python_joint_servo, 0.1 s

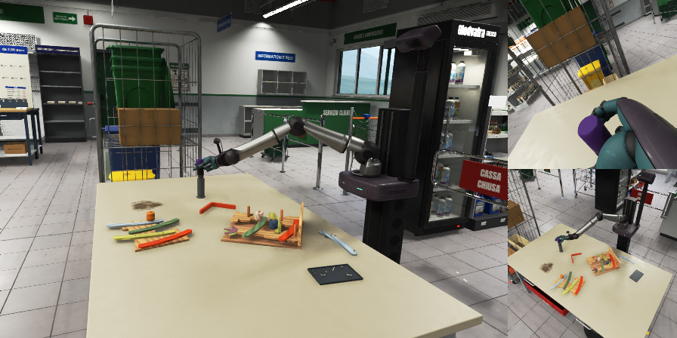R joints 33 72 10 46 78 -33 -1, 759 -492 168, 83 -32 -46, -36 -93 0, 70, tips 15 4 124, 24 90 125, 6 90 125, -10 40 65, -21 39 59. Torso joints 642. Base. Camera 1220 1292 573, -40 -89 -22, -92 40 3
arm.servo_j([0.583, 1.249, 0.172, 0.797, 1.361, -0.576, -0.011])
arm.gripper.move(0.070)
arm.move_thumb(0.015, 0.004, 0.124)
arm.move_index(0.024, 0.090, 0.125)
arm.move_middle(0.006, 0.090, 0.125)
arm.move_ring(-0.010, 0.040, 0.065)
arm.move_little(-0.021, 0.039, 0.059)
torso.move(0.642)
base.move(0.000, 0.000, 0.000)

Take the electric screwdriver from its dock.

arm.servo_j([0.582, 1.257, 0.176, 0.783, 1.369, -0.576, -0.024])
arm.gripper.move(0.069)
arm.move_thumb(0.015, 0.006, 0.124)
arm.move_index(0.024, 0.087, 0.125)
arm.move_middle(0.006, 0.088, 0.125)
arm.move_ring(-0.010, 0.040, 0.066)
arm.move_little(-0.021, 0.039, 0.060)
